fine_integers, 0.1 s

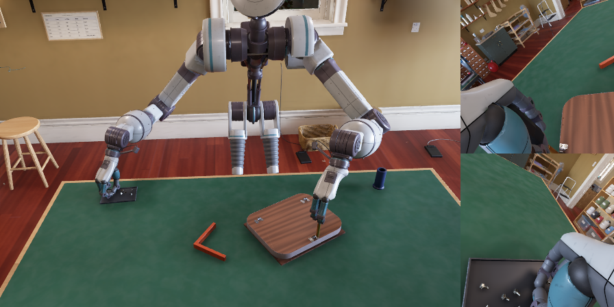R 458 -658 761, 3 1 -100, 87 -50 3, 0, tips 24 48 133, 28 67 135, 9 56 79. L 800 162 917, -1 -2 -100, -88 47 -1, 22, tips 24 -37 153, 34 -79 154, 9 -80 155. Base. Camera 1793 -144 1795, -85 0 -53, 2 100 -3
45826,-65806,76149,27091,15678,514,0,2424,4766,13262,2796,6739,13501,868,5591,7860,79975,16222,91687,16064,-26808,245,2163,2373,-3722,15286,3389,-7856,15438,868,-7994,15464,0,0,0

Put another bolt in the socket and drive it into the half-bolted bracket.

45754,-65793,75960,27098,15699,481,0,2448,5138,13136,2813,6403,13369,871,5574,7834,79963,16200,91809,16069,-26814,258,689,2474,-6307,14393,3159,-6595,15042,816,-6661,14858,0,11,2
